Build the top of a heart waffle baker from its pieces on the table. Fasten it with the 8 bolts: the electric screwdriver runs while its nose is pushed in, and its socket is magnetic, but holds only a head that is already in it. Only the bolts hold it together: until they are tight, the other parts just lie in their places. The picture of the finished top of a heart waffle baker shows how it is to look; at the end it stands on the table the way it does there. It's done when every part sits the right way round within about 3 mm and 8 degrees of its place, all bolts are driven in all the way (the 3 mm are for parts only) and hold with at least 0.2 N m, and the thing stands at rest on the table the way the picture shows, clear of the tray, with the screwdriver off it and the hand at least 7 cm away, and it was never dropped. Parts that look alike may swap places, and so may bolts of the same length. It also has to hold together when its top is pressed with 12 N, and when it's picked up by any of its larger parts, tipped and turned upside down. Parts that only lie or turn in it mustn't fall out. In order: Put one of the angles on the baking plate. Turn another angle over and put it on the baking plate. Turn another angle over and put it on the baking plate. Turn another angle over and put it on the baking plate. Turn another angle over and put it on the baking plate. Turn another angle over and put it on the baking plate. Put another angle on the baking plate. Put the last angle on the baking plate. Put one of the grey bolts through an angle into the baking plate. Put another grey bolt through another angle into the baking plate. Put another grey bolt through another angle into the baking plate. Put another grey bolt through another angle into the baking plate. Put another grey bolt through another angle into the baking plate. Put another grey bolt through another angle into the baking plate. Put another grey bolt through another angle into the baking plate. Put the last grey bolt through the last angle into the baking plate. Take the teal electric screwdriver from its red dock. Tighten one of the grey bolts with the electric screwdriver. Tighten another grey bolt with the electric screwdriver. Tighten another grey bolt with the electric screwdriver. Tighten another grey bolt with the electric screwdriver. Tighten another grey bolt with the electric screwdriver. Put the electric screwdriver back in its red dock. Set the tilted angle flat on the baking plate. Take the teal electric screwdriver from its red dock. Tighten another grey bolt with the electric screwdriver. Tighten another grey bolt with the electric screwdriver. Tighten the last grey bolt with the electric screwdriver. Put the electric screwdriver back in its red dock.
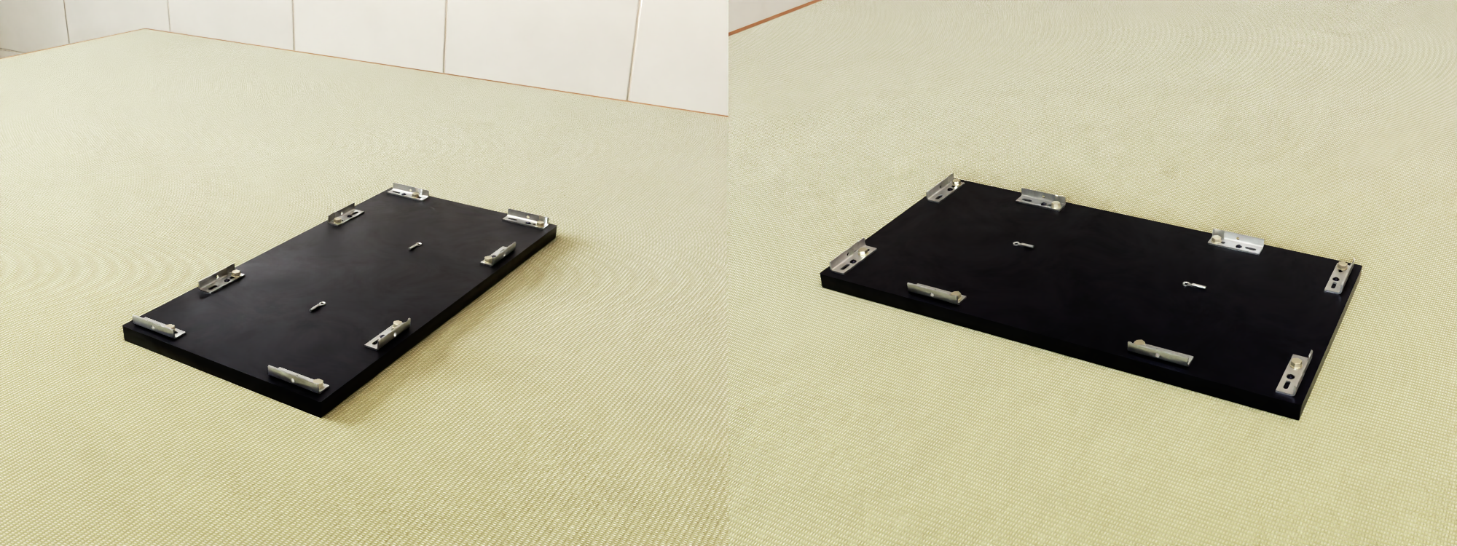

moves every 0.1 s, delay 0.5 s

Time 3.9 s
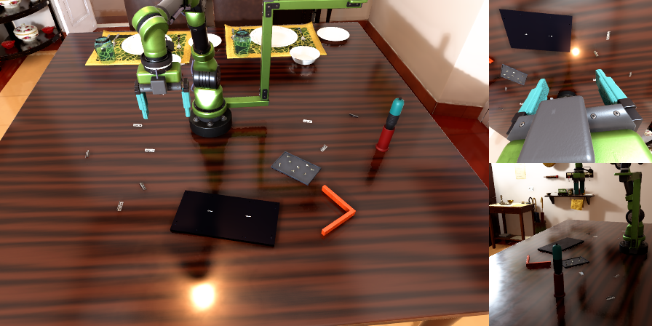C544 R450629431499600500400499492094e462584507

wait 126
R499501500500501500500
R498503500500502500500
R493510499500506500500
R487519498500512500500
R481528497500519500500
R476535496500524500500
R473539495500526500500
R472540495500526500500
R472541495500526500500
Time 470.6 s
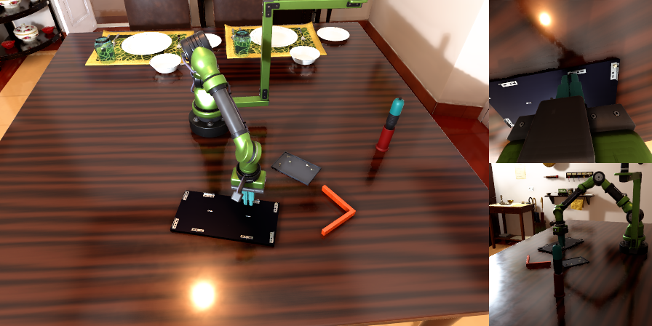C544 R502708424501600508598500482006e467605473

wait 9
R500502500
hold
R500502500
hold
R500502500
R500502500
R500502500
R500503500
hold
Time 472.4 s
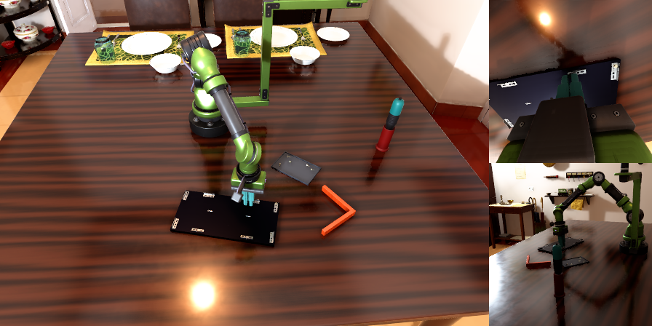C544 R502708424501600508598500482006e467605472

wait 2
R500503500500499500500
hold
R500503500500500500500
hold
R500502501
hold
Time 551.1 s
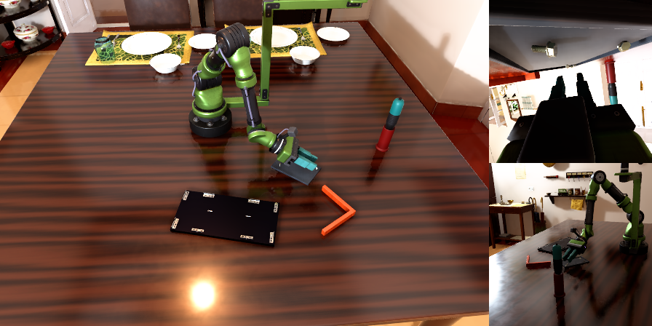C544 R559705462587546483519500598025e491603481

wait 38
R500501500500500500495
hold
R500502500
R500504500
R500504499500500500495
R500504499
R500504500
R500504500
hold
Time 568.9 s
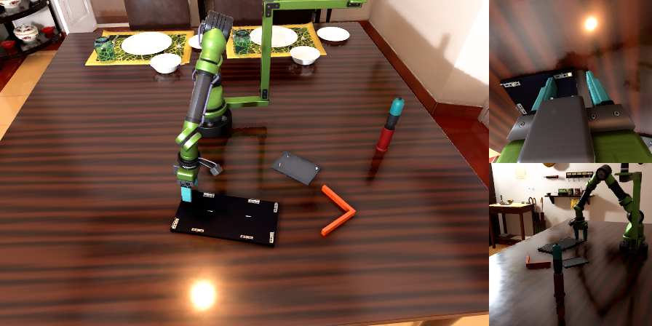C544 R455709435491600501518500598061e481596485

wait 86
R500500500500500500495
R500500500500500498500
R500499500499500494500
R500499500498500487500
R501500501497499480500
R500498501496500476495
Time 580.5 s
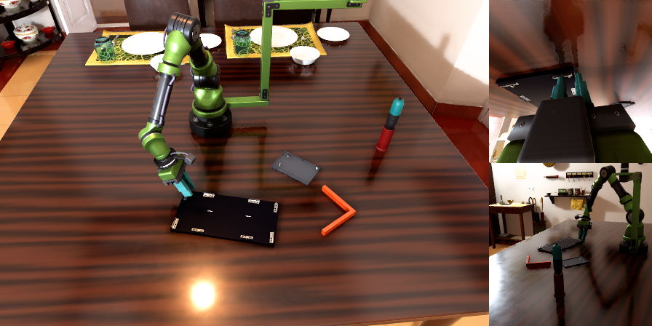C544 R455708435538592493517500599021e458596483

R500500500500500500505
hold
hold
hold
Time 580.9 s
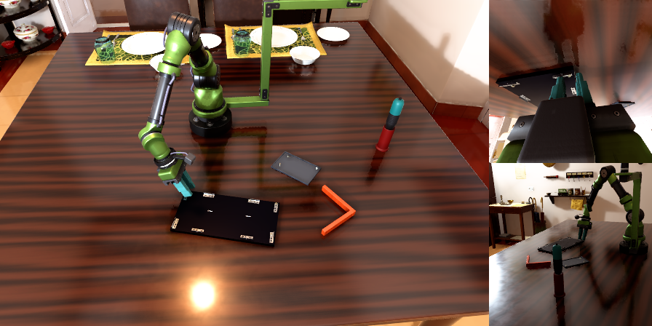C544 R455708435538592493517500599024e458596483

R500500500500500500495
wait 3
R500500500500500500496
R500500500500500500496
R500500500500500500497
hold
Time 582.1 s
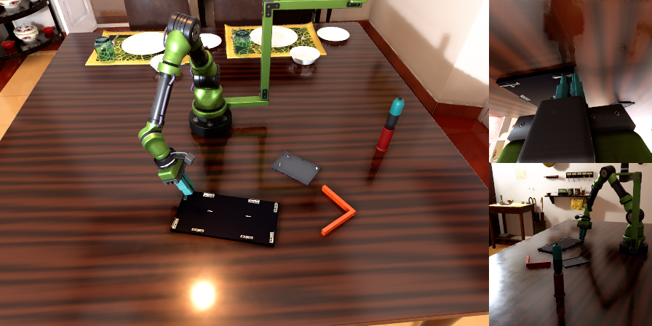C544 R455708435538592493517500599007e458596483

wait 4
R500500500501500502500
R501500500501500506500
R501500500502500510500
R501500500502500513500
R501500500502500515500
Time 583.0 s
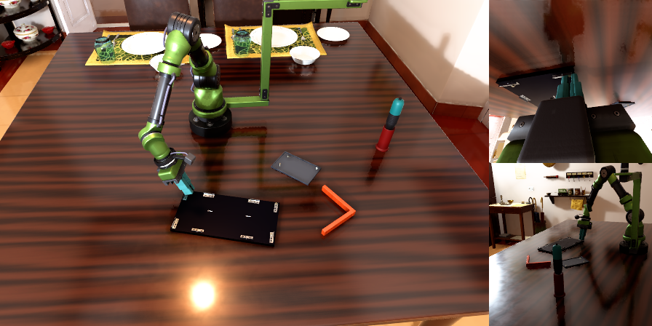C544 R455708435538592493517500599006e458596483

R501501501503500516500
R501502500503500516500
R501502499502500514500
R500501499502500511500
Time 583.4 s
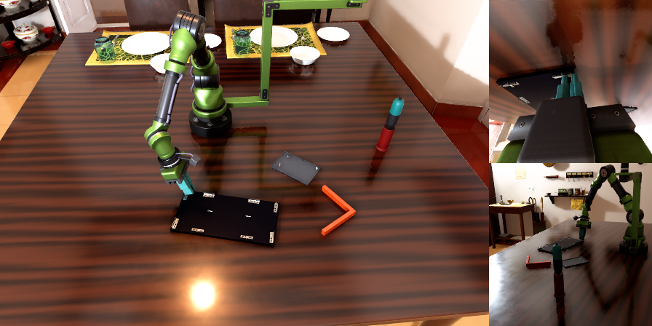C544 R455708435527596496517500599006e462595484

R500501500502500508500
R500501500501500505500
hold
hold
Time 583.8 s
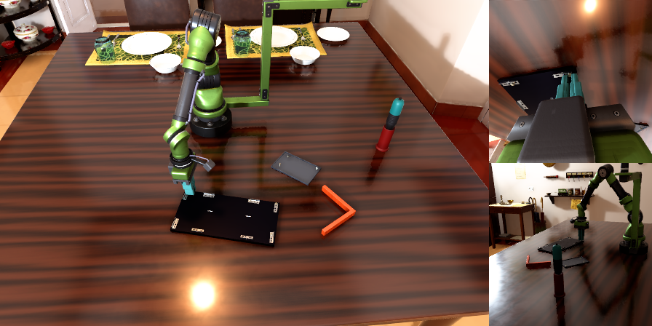C544 R455709435506600499517500599006e473595485

hold
hold
hold
hold
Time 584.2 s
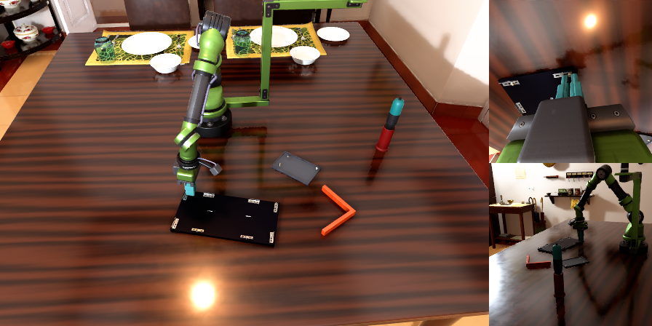C544 R456709435493600501517500599006e479596485

R500501500
R501502500
R501503500
R500503501
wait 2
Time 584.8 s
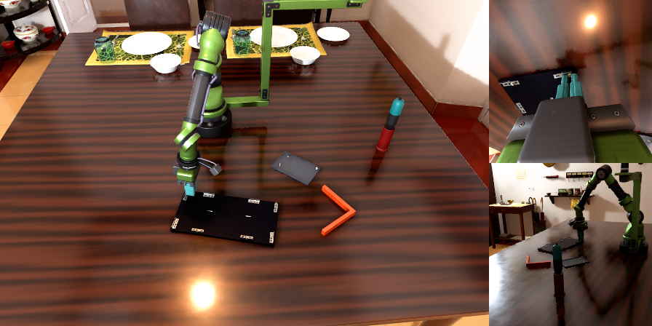C544 R456709435493600501517500599006e479596485

hold
hold
hold
hold
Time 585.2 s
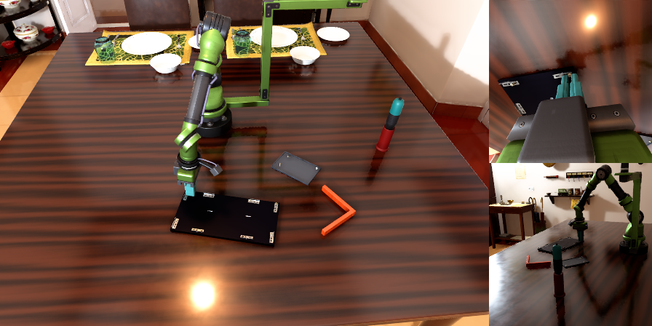C544 R456710435493600501517500599006e479596485

hold
R500502500
R500501500500500500504
hold
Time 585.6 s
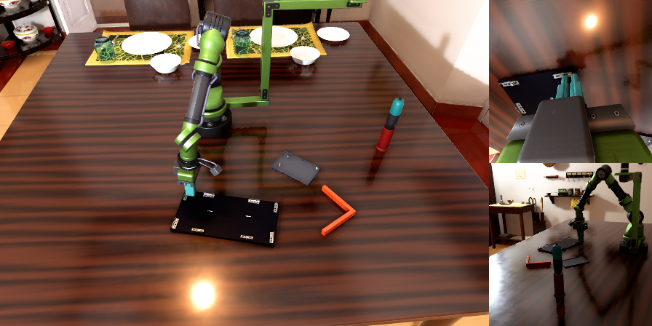C544 R456710435493600501517500599006e479596485

hold
R500500501
R500497501500500500540
R500496500500500500540
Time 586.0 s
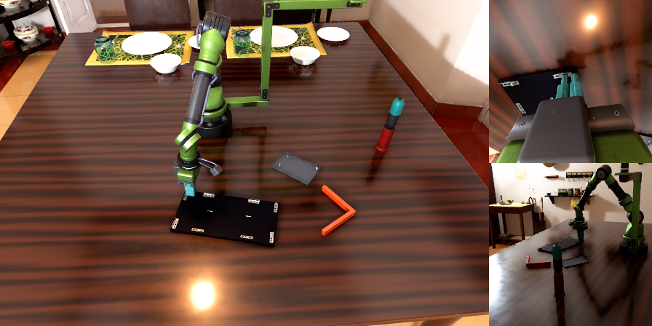C544 R456710435493600501517500599006e479596485

R500497499500500500536
hold
hold
hold
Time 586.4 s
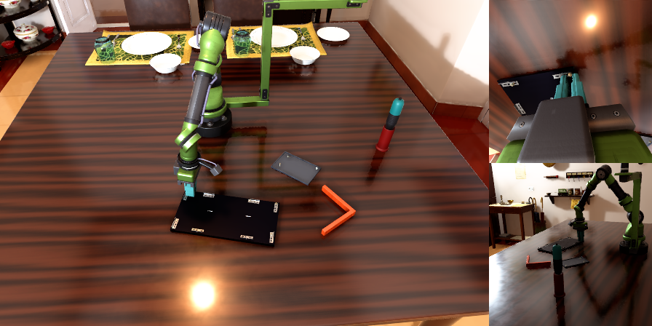C544 R456710435493600501517500599010e479596485

hold
hold
hold
hold
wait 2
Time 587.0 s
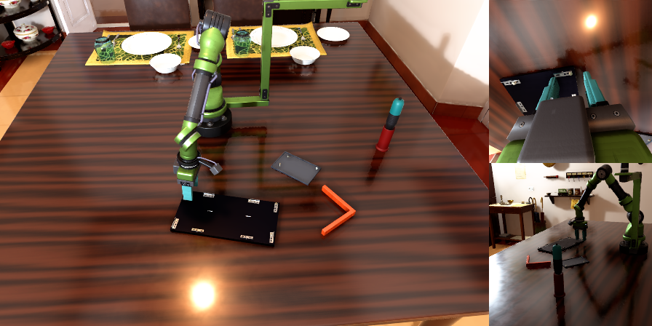C544 R456708435493600501517500599050e479596486

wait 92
R500499500
R500496500
R501492501500500500495
R505486502500499500500
R512485503500498499500
R523491506500495498495
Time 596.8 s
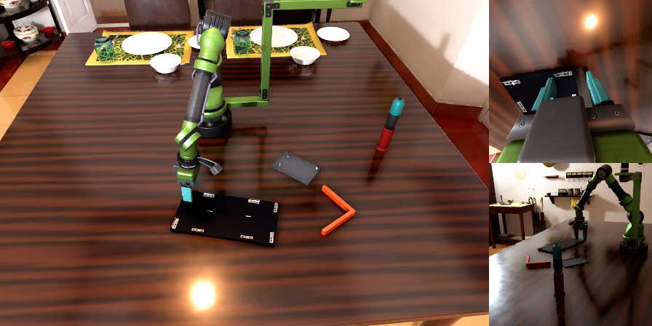C544 R456708435493600501517500599061e479596486

R533497509500493498500
R542499511500491497495
R547500513500490496500
R549501513500490496495
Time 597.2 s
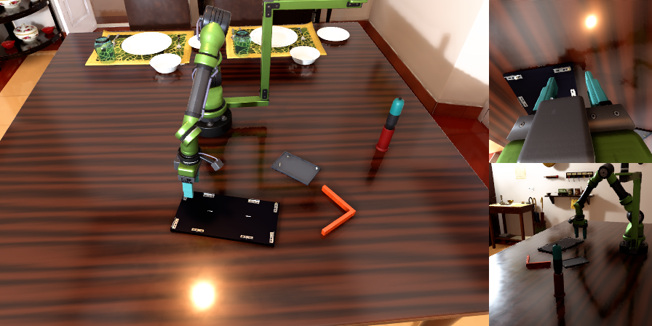C544 R457704435493600500516501599056e479594488

R549501514501489496500
R548499513501489496495
R548499513500490496500
R549500514500490496495
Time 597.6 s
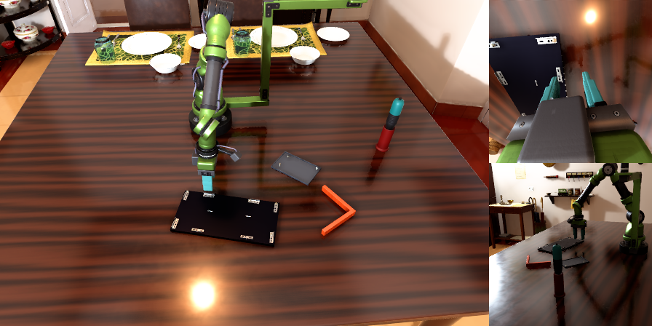C544 R471702439496600500506500600046e482591495

R550500515501489496500
R550500515501489496495
R549500515501490497500
R549500515501490497495
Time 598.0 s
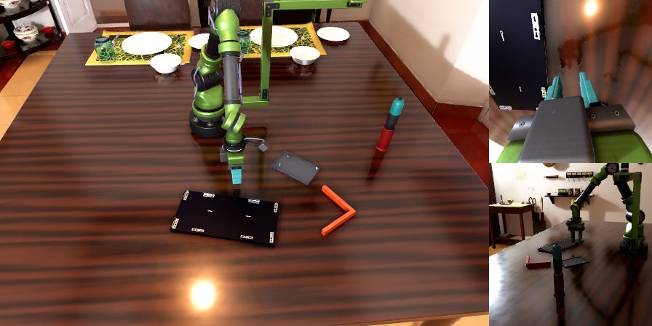C544 R495702446503600500487500599036e485590499

R549501515501489496500
R548500514502489496495
R548499513502490496500
R549500514502490496495
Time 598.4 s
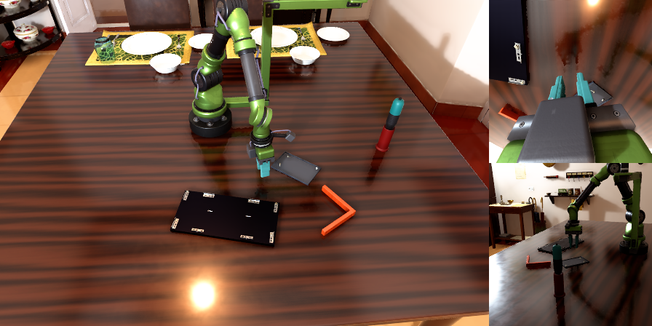C544 R517702452508600502471500596026e490590502

R548501514502490496500
R544502513501490497497
R537505512501492497500
R526511507501495498500
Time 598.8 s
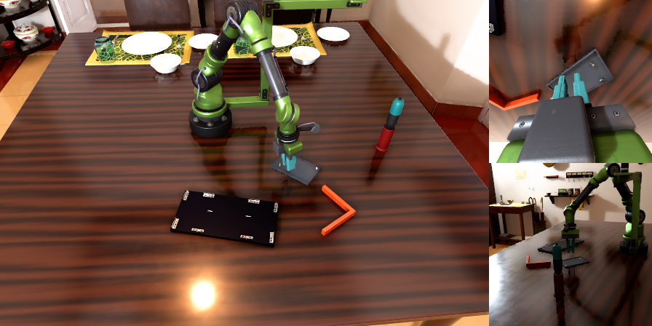C544 R539702459512599506456500590016e497593502

R515514503501497499500
R507511502
R502506500
R500502499500500499503
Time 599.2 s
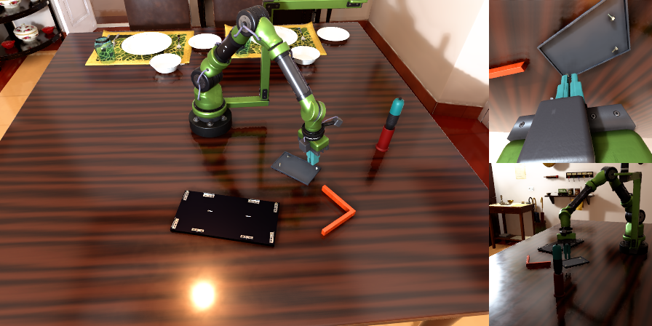C544 R557703464515598510444500583007e505598501

R500500499500500500503
R500500500500500500503
R500500500499500500503
R500500500499500500497
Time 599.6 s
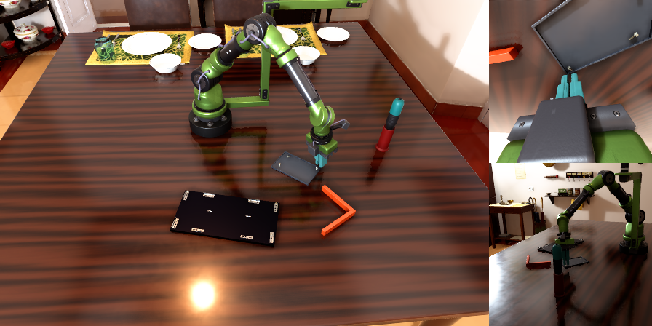C544 R565708466516598512440500580007e510603499

R499500500500500500500
R499500500
hold
hold
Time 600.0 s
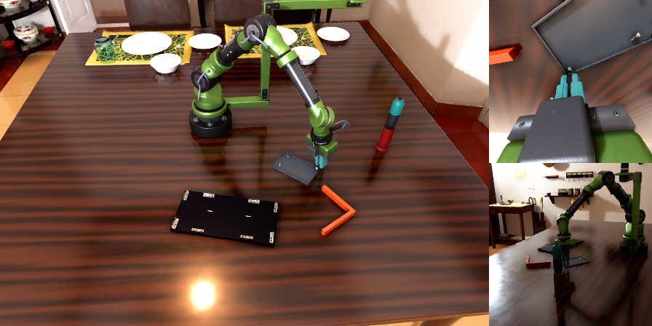C544 R565708466516598512440500580009e510603498

hold
hold
hold
hold
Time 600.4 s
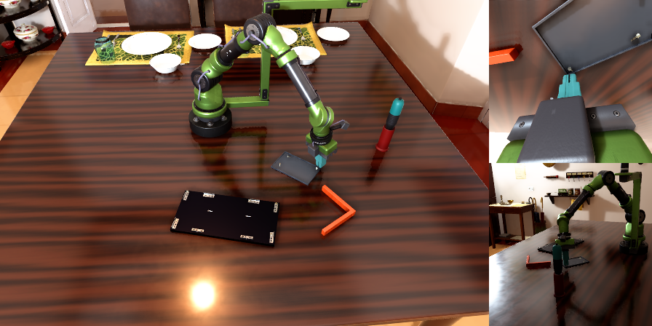C544 R565708466516598512440500580001e510603499

hold
R501501499
R502502499
R501504499
R501504499
R500503500
hold
R500501500
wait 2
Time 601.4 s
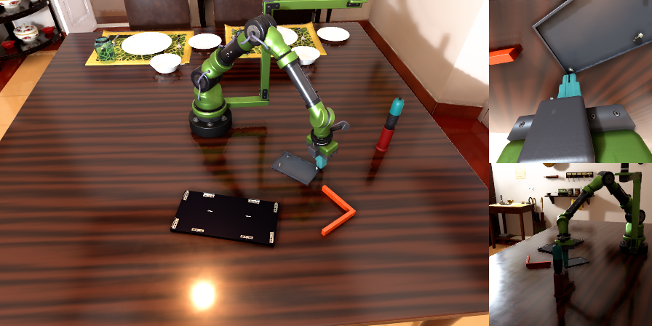C544 R566709466516598512440500580001e511604498

R498500500
R496500499
R496500498
R496500499
R495500499
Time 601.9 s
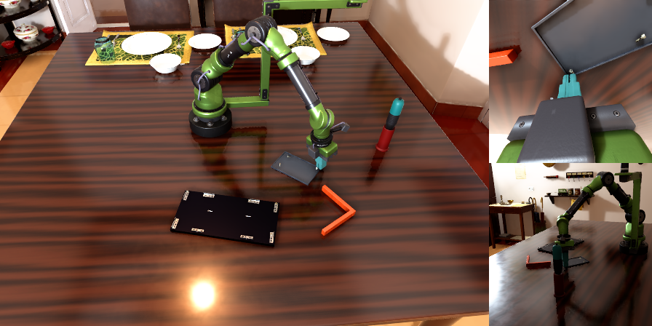C544 R566710466516598512440500580001e511604498

R495500498
R495500498
R495500499
R495500499
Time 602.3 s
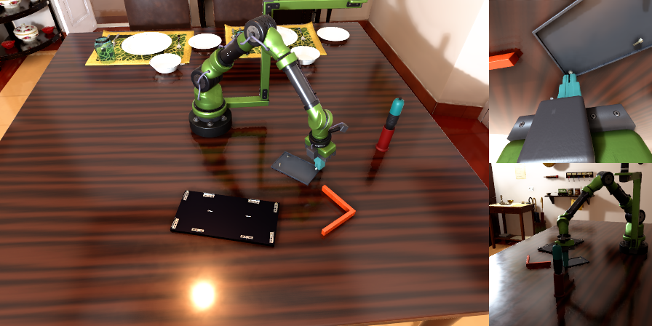C544 R564710465516598512440500580001e510604498

R495500499
R495501499
R495501498
R495501498
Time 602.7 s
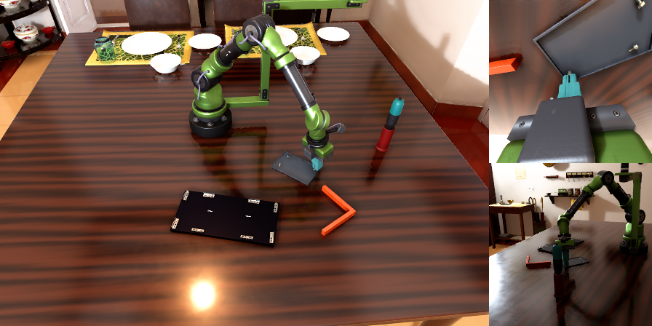C544 R562710464517598512440501580001e509603497

hold
R498501500
hold
hold
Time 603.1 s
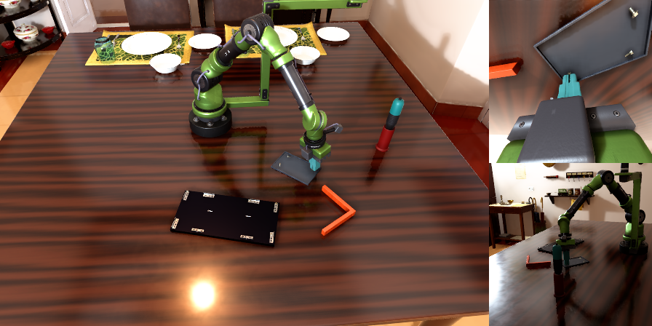C544 R560710464517598512440500580001e508602497

hold
hold
hold
hold
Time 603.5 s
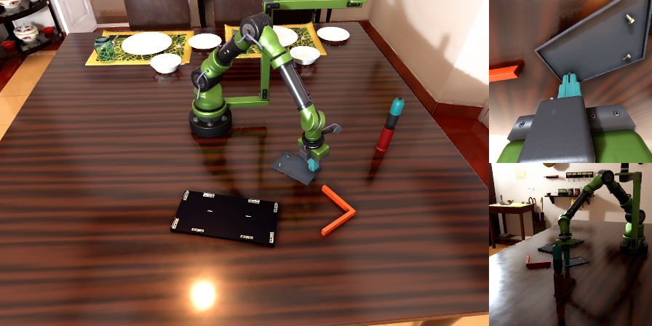C544 R559710464517598512440500580001e507602497

hold
R500499500
R500496500
R500492500501500499524
R500488500502500497500
R499488500505500493500
R499493500511500486500
R498496500517500479500
R498496500521500473500e470512459
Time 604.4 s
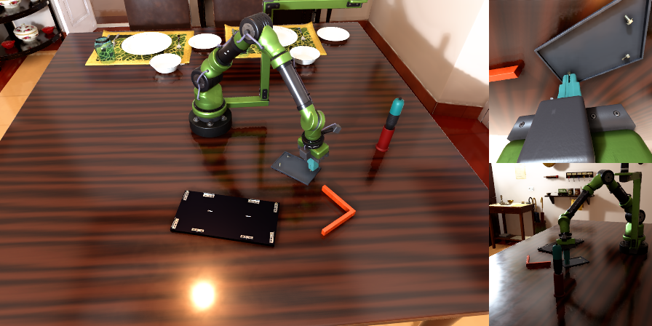C544 R559710464516598512440500580001e507602497

R499494499522500470500
R499493499522500470500
R498493497520500472500
R497498497515500479500
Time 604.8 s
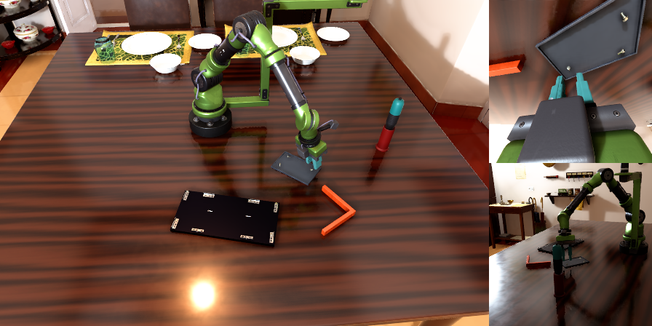C544 R558705464528594521440500580025e501600493

R498504498510500486500
R499507499505500493500
R499507500
hold
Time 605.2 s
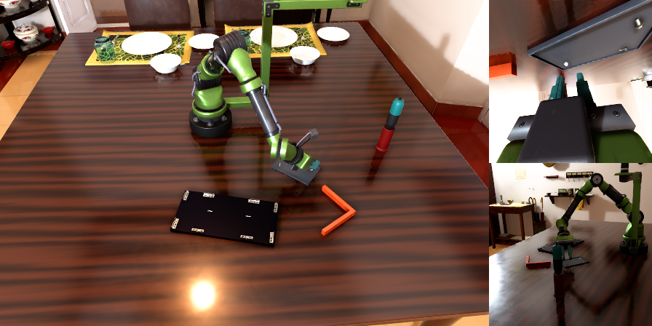C544 R558704464558568544440500580025e487608474

hold
hold
hold
hold
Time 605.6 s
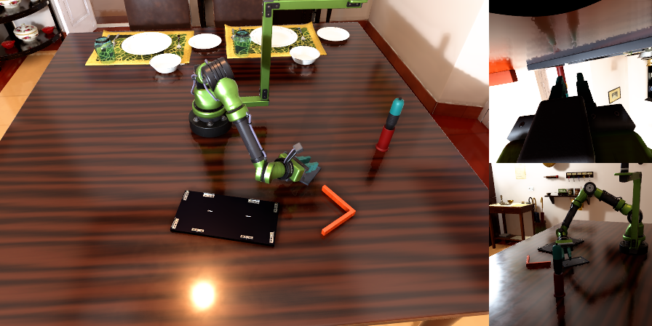C544 R557704463574538556440500580025e481620463

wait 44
R500500500500500500495
R501502500500499500500
R502503500500498500500
R502503500500497500495
R502504501500497500500
R502504501
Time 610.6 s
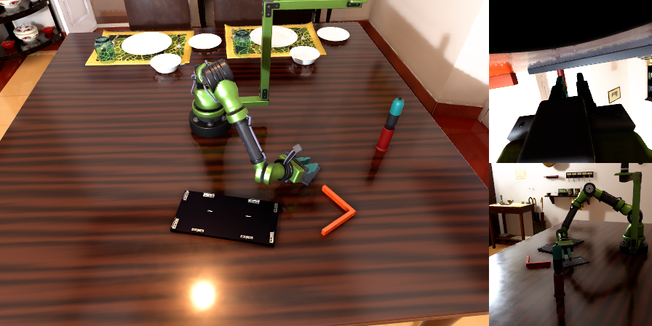C544 R557705463574538556440500580025e481620463

R501503500
R500502499
hold
R500501500500500500503
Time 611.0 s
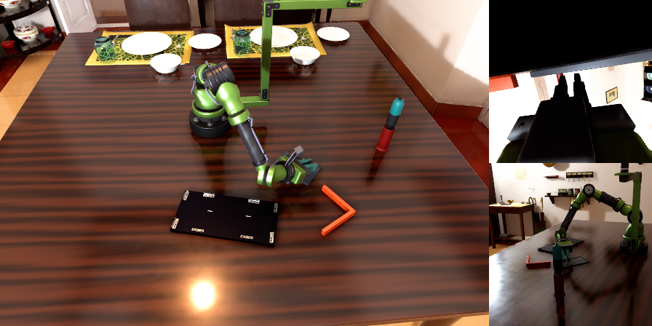C544 R557706463572538558438500578016e482622462

R500502500
R500502500
R500502500
R500502500500500500503
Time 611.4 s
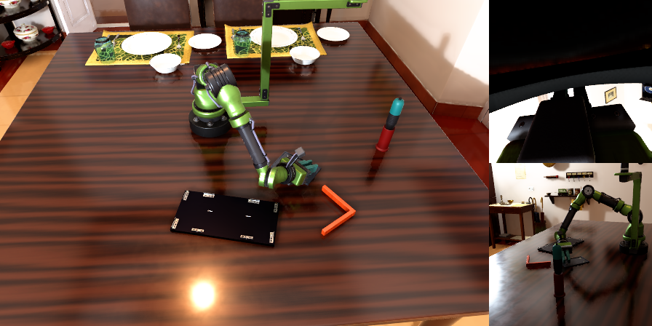C544 R558707463572538559437500577016e482623462

R500501500500500500495
R500501500
R500502500
R500502500
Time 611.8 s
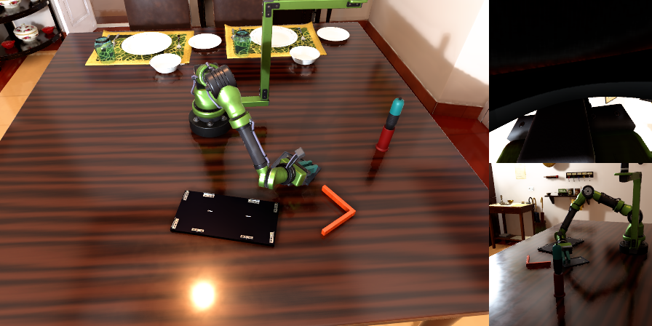C544 R558708463572538559437500577019e482624462

hold
R500501500
R500502500
hold
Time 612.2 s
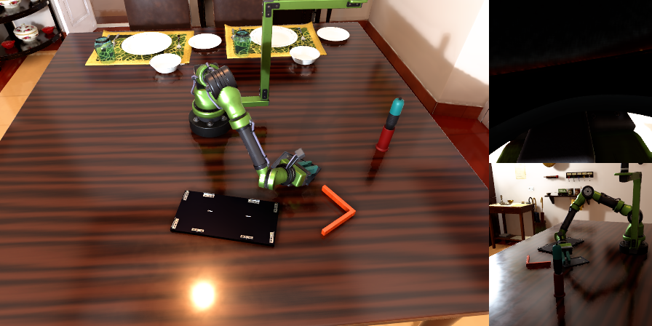C544 R558709463572538559437500577014e483624461

R499503500
hold
hold
hold
hold
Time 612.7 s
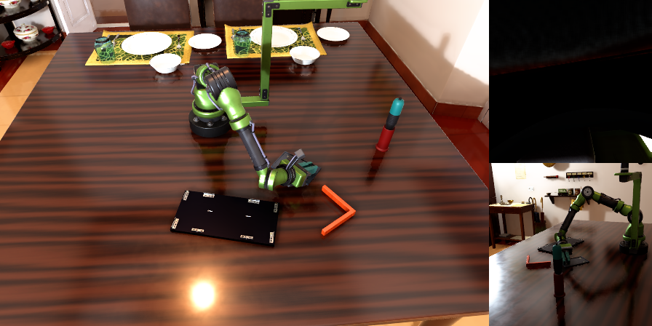C544 R558709463572537559437500577014e483625461

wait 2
R499502501
hold
R499501500
R499501500499500500496
hold
R500501500500500501496
R500500500
R500500500500500500497
hold
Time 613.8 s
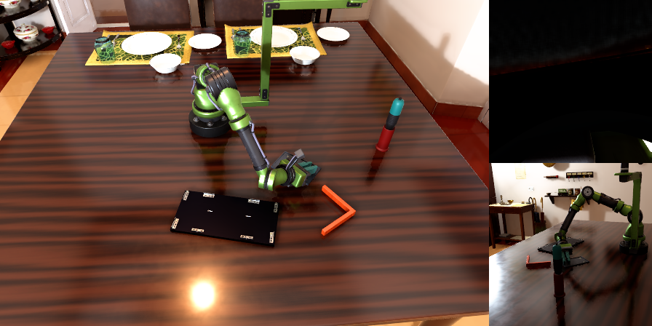C544 R558709463572537559437500577014e482625461

hold
R500501500
hold
hold
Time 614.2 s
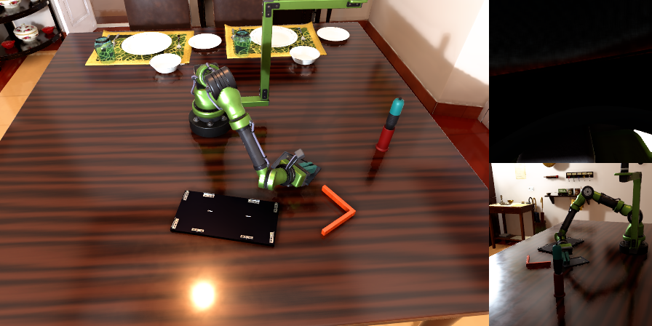C544 R558709463572538559437500577009e483625461

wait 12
R500500500
R500498500
R499491500499499501500
R497482498498498502500
R491479491496497504500
R482482481493494508500
R473488472489491512500
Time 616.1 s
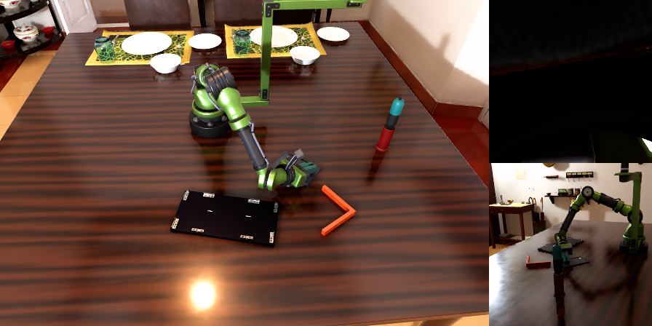C544 R558709463572537559437500577006e482625461

R467497466486489514500
R463503462484487515500
R461505461482487515500
R461505460481487514500
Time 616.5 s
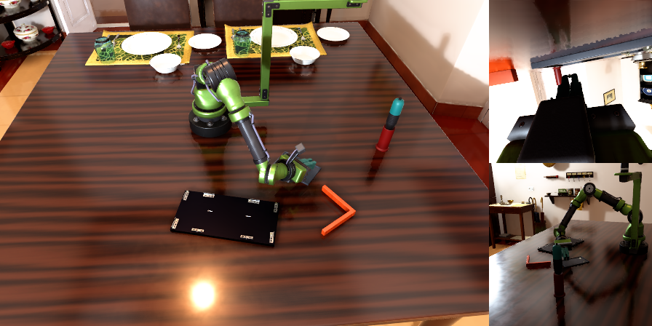C544 R555703461569542559435501576006e482619464

R461505459481487513500
R461505458480487512500
R462504457479487511500
R463502456479487510500
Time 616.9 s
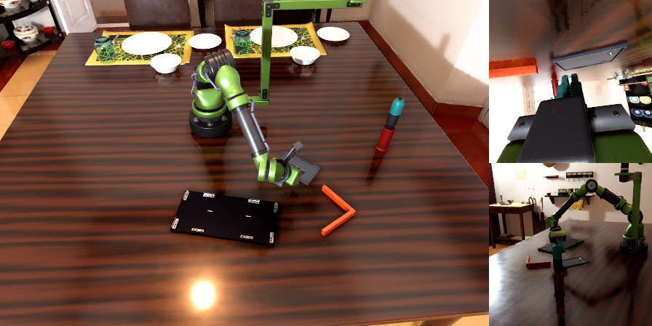C544 R541700447548566557423500564006e483615467

R462501456479487509500
R463501456478487508500
R466502458479488506500
R472505465482490505500
